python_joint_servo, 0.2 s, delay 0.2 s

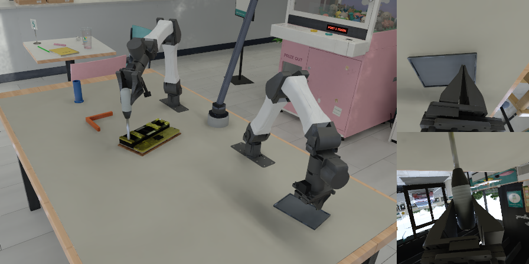R joints 37 6 99 15 90 0, 450 -3 203, 69 53 -49, -60 80 1, 37. L joints -72 30 87 63 90 -79, 139 685 32, 0 1 -100, 12 99 1, 2. Camera 965 1171 723, -52 -72 -45, -82 58 3
right.servo_j([0.651, 0.104, 1.727, 0.257, 1.571, 0.007])
right.gripper.move(0.037)
left.servo_j([-1.258, 0.522, 1.521, 1.091, 1.570, -1.374])
left.gripper.move(0.002)

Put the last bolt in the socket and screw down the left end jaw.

right.servo_j([0.651, 0.104, 1.728, 0.255, 1.571, 0.007])
right.gripper.move(0.027)
left.servo_j([-1.240, 0.510, 1.576, 1.055, 1.570, -1.511])
left.gripper.move(0.000)
